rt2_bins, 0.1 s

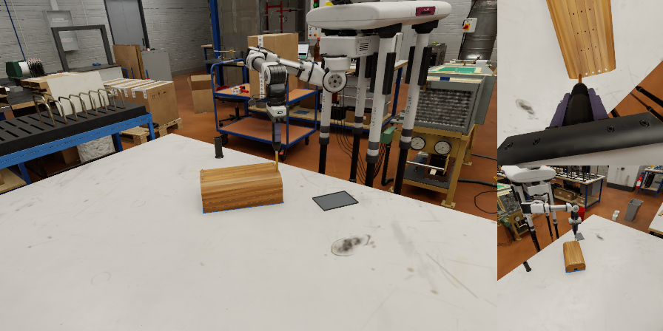R 665 133 260, 0 0 -100, -40 -91 0, 31. Base. Camera 1323 1010 661, -47 -77 -42, -84 54 -5

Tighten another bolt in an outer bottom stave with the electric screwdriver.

0 128 128 128 128 128 128 255 128 128 128
